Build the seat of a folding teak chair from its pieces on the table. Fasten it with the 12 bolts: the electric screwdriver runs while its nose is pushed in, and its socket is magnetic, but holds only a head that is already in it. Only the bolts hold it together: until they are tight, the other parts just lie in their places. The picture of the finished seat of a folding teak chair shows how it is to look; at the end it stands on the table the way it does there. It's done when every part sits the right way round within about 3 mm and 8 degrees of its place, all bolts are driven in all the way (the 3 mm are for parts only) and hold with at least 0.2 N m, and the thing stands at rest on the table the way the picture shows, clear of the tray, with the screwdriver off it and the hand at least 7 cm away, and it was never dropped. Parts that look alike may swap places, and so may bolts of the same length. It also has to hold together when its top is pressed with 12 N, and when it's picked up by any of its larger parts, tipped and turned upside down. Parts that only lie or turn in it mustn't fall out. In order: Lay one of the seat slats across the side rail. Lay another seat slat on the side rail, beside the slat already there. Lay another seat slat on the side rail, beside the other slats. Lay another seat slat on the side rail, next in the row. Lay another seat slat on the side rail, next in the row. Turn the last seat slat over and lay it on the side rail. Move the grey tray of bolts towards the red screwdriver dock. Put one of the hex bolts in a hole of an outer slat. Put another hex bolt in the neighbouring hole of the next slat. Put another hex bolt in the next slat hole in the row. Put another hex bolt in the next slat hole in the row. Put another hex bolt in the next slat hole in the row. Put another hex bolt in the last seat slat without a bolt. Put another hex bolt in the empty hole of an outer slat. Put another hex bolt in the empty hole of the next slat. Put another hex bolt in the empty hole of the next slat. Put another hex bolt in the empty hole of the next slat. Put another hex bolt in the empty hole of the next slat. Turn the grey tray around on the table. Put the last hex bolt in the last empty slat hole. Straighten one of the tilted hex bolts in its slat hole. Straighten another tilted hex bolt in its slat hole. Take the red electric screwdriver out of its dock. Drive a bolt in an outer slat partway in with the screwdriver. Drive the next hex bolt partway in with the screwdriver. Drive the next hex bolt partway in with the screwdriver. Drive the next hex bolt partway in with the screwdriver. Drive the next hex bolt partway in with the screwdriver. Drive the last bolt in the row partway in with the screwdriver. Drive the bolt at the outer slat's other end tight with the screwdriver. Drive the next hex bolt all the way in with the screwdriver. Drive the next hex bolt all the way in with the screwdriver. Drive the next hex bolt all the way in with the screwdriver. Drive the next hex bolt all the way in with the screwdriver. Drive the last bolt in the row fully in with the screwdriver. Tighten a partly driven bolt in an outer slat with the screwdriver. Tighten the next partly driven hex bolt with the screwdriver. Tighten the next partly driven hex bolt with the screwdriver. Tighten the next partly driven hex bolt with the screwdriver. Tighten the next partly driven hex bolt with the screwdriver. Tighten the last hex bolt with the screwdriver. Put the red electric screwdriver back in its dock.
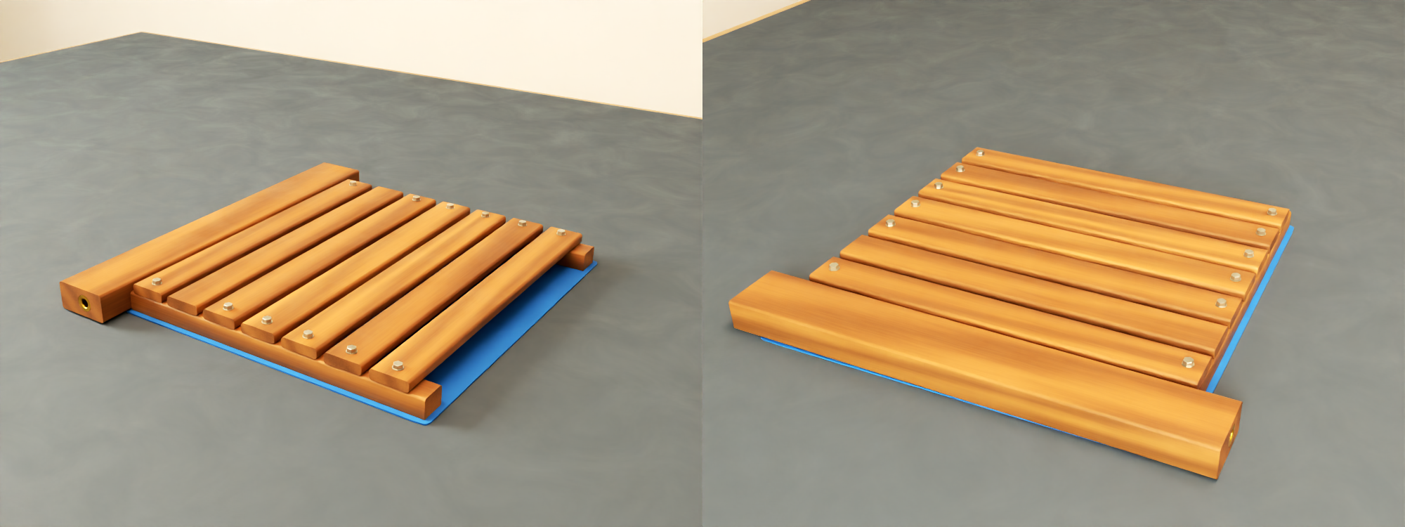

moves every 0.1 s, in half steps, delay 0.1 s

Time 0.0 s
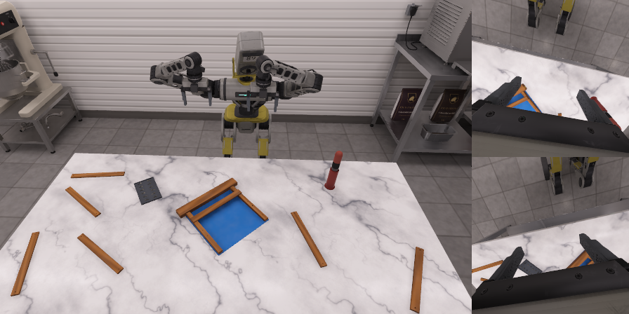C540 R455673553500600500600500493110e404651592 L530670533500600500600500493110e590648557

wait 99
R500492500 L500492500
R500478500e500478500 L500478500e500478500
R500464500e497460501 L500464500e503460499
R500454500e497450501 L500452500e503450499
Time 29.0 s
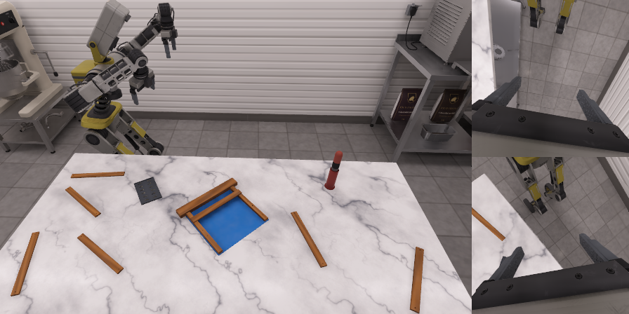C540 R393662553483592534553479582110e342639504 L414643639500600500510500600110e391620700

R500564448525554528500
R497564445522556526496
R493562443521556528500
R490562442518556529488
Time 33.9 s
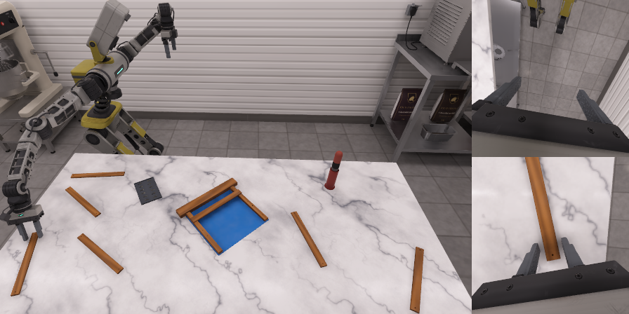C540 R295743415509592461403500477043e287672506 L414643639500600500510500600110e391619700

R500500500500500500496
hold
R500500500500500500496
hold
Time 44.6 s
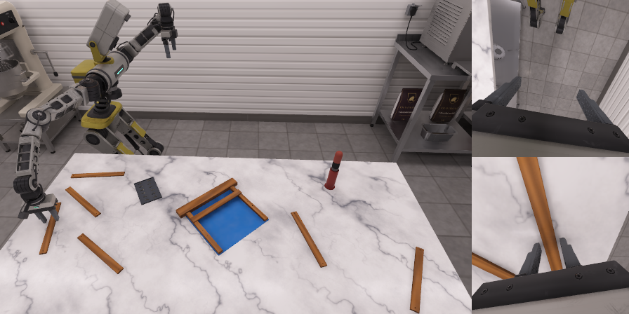C540 R303742437500600501403501477037e294659502 L414643639500600500510500600110e391619700

R500502500
R500500500499500502496
hold
R500500500500500500496
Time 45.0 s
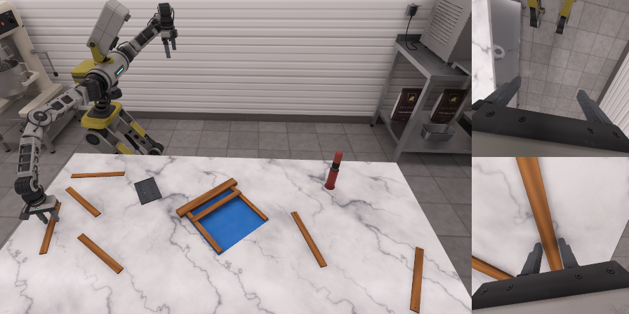C540 R303743437500600500403500477033e294660502 L414643639500600500510500600110e391619700

hold
R500500500500500500496
hold
R500500500500500500496
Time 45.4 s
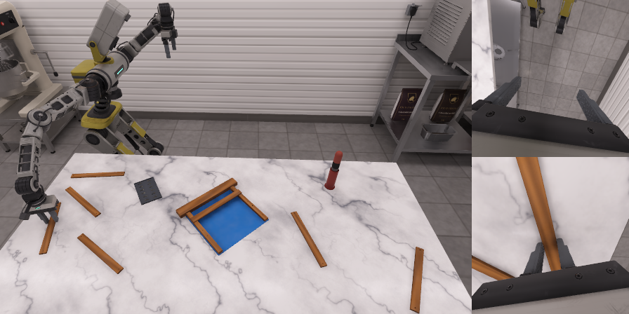C540 R304743437500600500403500477027e294660502 L414643639500600500510500600110e391619700

hold
R500500500500500500496
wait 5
R500496500
R499480502
R503464503500496500500
R514452508500486500500
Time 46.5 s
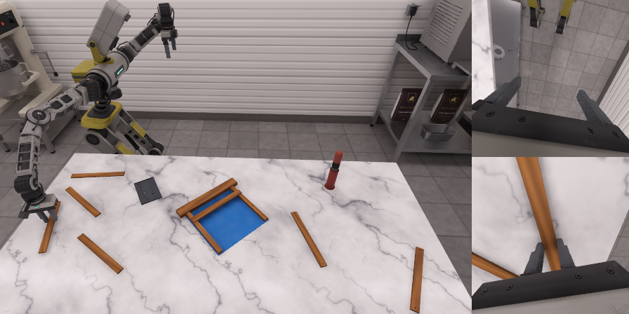C540 R304740437500600500403500477026e293659502 L414643639500600500510500600110e391619700

R531454515501472498500e476478512
R549472523501456498500 Le500502500
R562492528500444500500
R570498529500438500500
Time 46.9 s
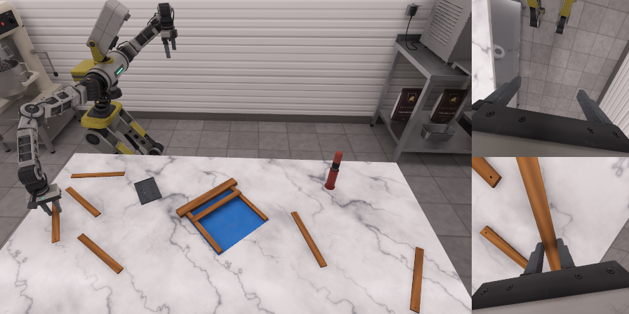C540 R312733441500600500412500452026e289654505 L413643640500600500510500600110e391619700

R569496531500438500500
R569498531500438500500
R569500531501440498500
R567500532501440498500
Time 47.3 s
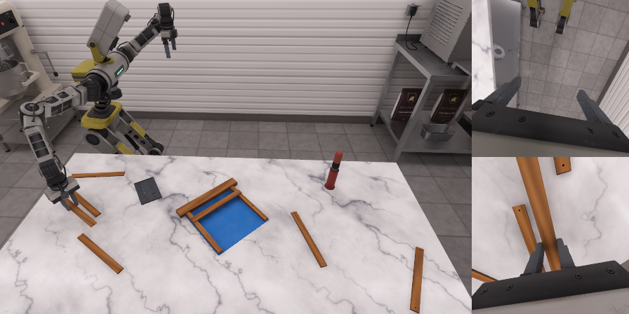C540 R327732447500600500444500417026e290653504 L414643639500600500510500600110e391620700

R567498532500438500500
R569498533500438500500
R569500533500440500500
R569500533500440500500
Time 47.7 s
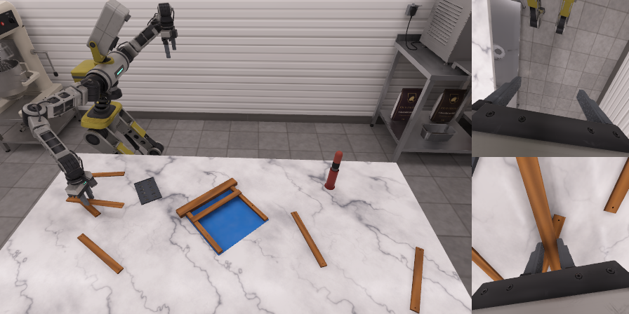C540 R342732454500600500489500401026e293653503 L414643639500600500510500600110e391620700

R569498533502440501500
R569496533502440501500
R565496531501440498500
R560498527501446498500
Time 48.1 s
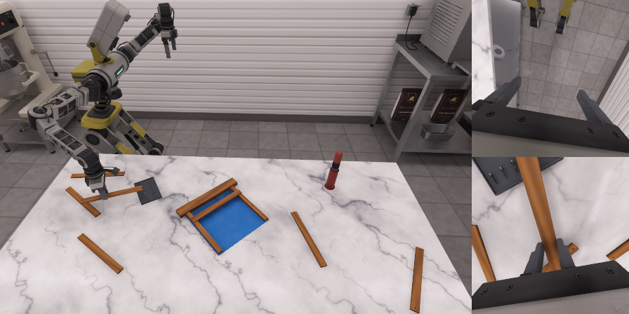C540 R357731461500600500535500406026e300655500 L414643639500600500510500600110e391620700

R552504521500456500500
R532516511500474500500
R514522504500490500500
hold
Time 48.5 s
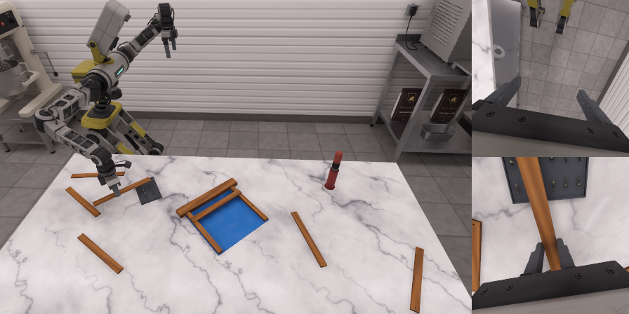C540 R367733465500600500559501419026e306657499 L414643639500600500510500600110e391620700

R500504500
R498500499500500500500
hold
hold
B502500500
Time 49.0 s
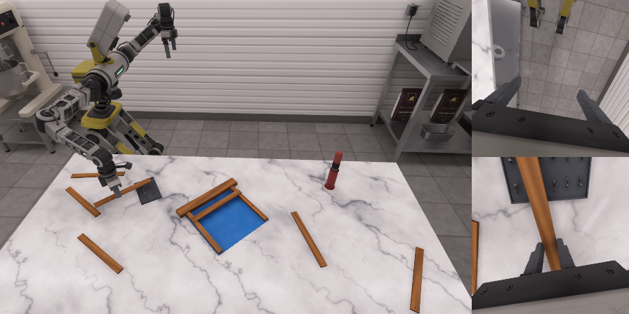C540 R367735465500600500560500420026e307658499 L414643639500600500510500600110e391620700

B510500498
R496500498 L502500496 B523500495
R493502497 L505502493500502500500 B537500492
R491502496500502500500 L506502492 B548500490
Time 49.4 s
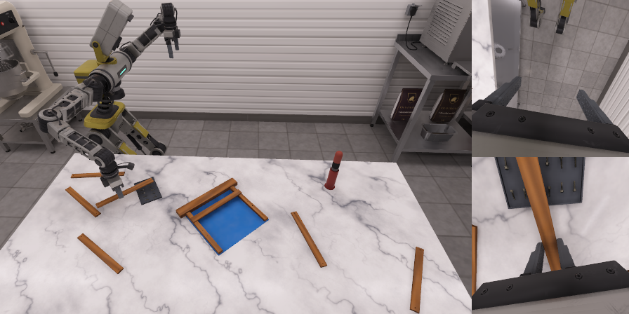C540 R371734464500600500559500419026e310657498 L420642637500600500511500599110e396620699

R489500495 L503502493500502500500 B556499489
R490500498500502500500 L502502494 B559499488
Re495506502 B557499488
R498500499 Le499500497 B552500489
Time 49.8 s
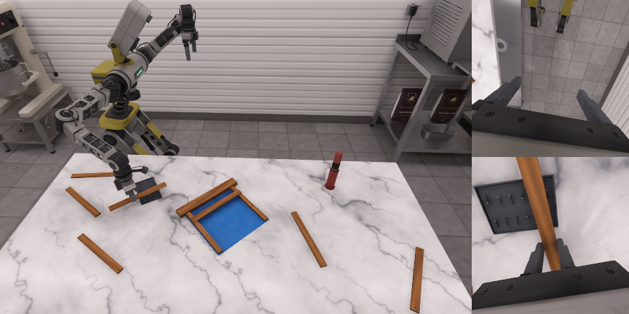C540 R388735458500600500555500416026e327657496 L446643629500600500516500599110e422620692

R500498500e500504500 B544500491
R504498500 L497498503500500500500e500494504 B532500493
R508500501500498500500e505506498 L498500506 B518500496
R510498502 L495496507500498500500 B508500499
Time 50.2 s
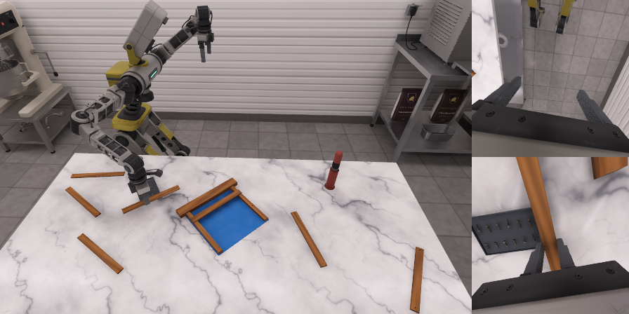C540 R402734455500600500553500415026e344657494 L463643624500600500519500598110e443620687

R513500505500498500500 L495498511 B510500503
R517498505500496500500 L500498511500496500500 B523500507
R524502506500496500500 L504502510500496500500 B538500511
R524502504500496500500 L505504509500496500500 B550500514
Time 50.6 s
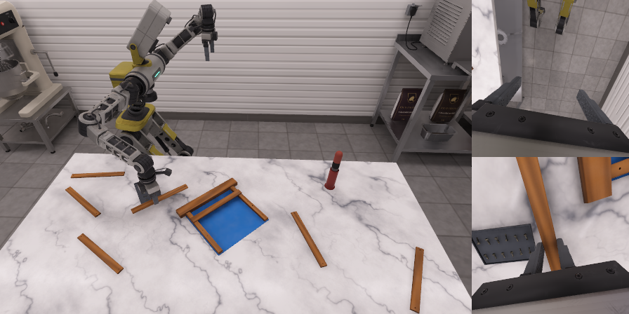C540 R414734455500600500556500417026e353658492 L469642627500600500515500599110e449620688

R518500503 L501502509 B557501515
R512500503 L501500507 B559501515
L502500505 B557501515
R500500500500498500500 B551500514
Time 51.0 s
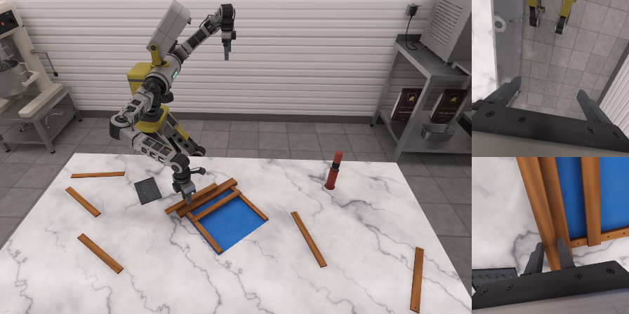C540 R450735455500600500561500420026e384659488 L494643630500600500509500600110e469620690

L498500499 B542500512
R492498499500502500500 L497500497 B530500509
R484498496 L497498492500502500500 B516501505
R480498496501504498500 L498498490
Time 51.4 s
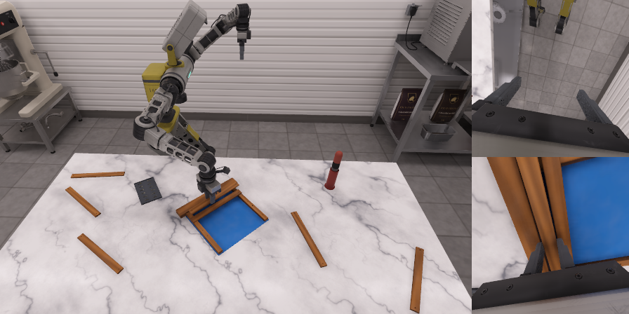C540 R472735455500600500563500422026e408659486 L511643631500600500506500600110e485620691

R481500494 L498498490500502500500
R485500494500502500500 L499500491500502500500
L502500494500502500500
hold
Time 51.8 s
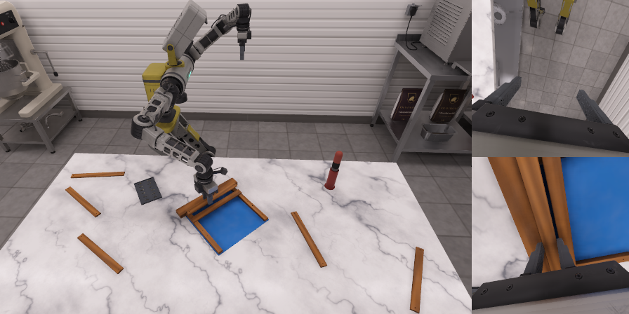C540 R468735454500600500562500421026e407658486 L511643629500600500507500600110e487620689

L499500502
hold
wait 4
R500502500
R500512500
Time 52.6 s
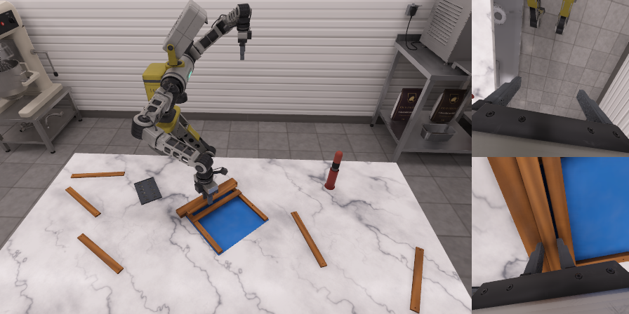C540 R468735454500600500562500421026e407658486 L511643629500600500508500600110e487620689

R499520502
R499518502
R500510500
hold
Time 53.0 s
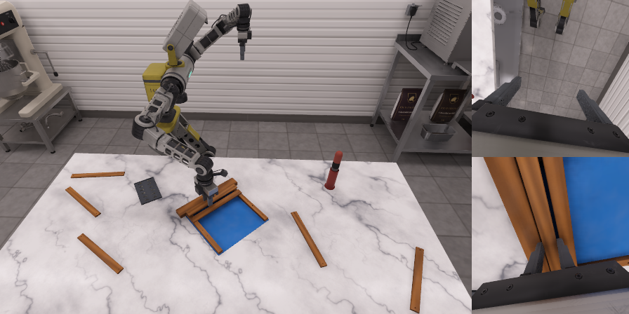C540 R468738454500600500562500421026e408658486 L511643629500600500508500600110e487620689

R500502500500500500515
R500500500500500500506
R500500500500500500496
hold
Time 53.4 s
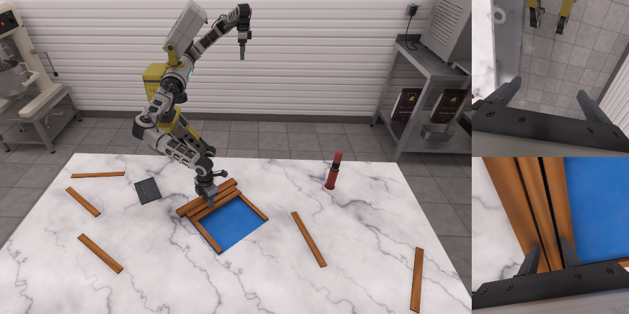C540 R468738454500600500562500421041e408659486 L511643629500600500508500600110e487620689

R500500500500500500496
hold
R500500500500500500496
hold
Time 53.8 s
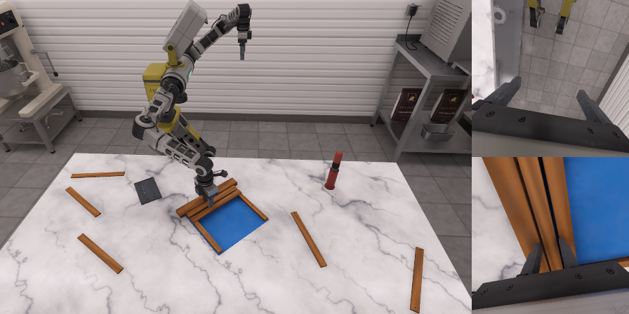C540 R468738454500600500562500421034e408659486 L511643629500600500508500600110e487620689

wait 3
R500500500500500500503
R500500500500500500503
R500500500500500500496
R500500500500500500495
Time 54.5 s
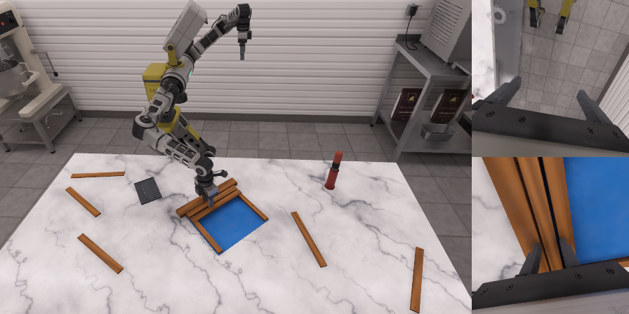C540 R468738454500600500562500421034e408659486 L511643629500600500508500600110e487620689

hold
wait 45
R500496500
R500480500
R500462500
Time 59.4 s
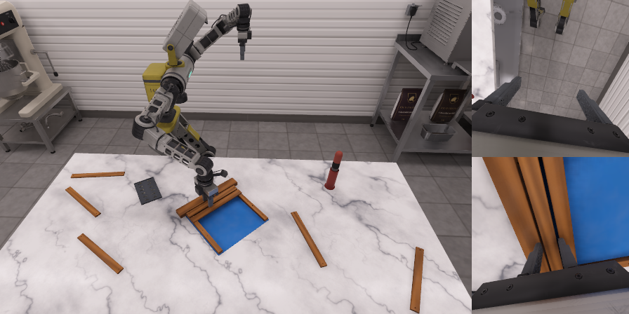C540 R468738454500600501562500421032e408659486 L511643629500600500508500600110e487620689

R498444499
R498434499
R501430498
R501428498
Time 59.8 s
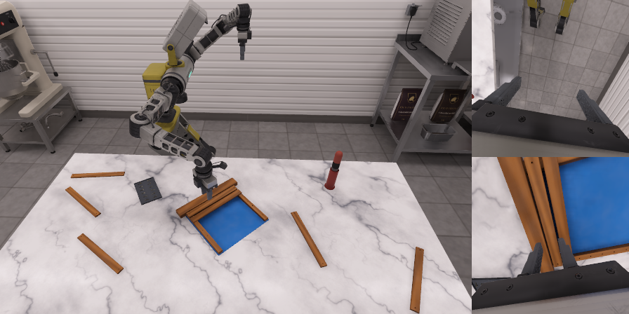C540 R468725454500600500562500421032e405657487 L511643629500600500508500600110e487620689

R500428500
R502428501
R502428501
R502430501
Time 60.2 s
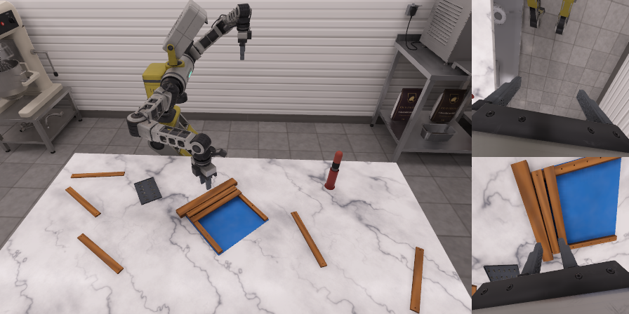C540 R468708454500600500562500421032e404656487 L511643629500600500508500600110e487620689

R500430500
R499430502e517510496
R499430502
R500434500
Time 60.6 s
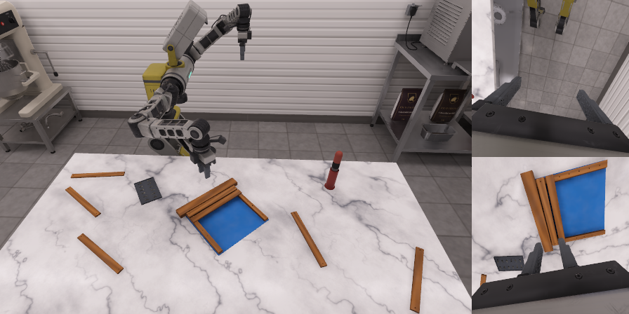C540 R468693454500600500562500421032e406657487 L511643629500600500508500600110e487621689

R495446496500504500500
R490460494501508498500e509494499
R486464492502512496500e497480501
R470470483503524493500e473464508
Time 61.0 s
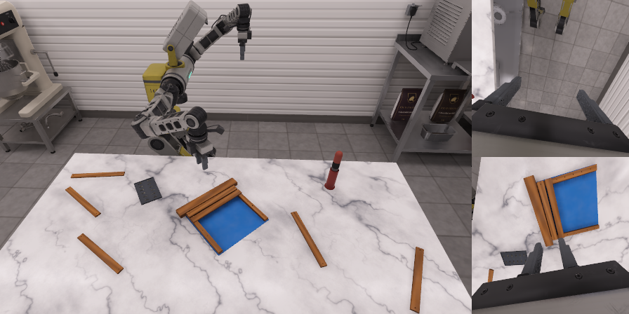C540 R467681453501600501558500419032e410657486 L511643629500600500508500600110e487621689

R448478470505544487507e443448517
R433484459507556483500e428440527
R426490454506562481525
R426498454504564480500
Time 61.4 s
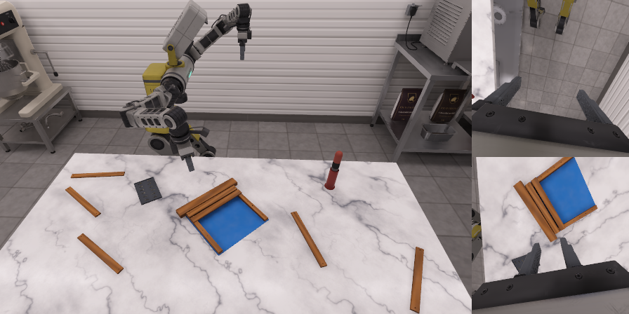C540 R454677446512599503527499404053e399647490 L511642629500600500508500600110e487620689

R429500453500564478525
R427500452498562480500
R424498453497562481516
R422496453494562482500
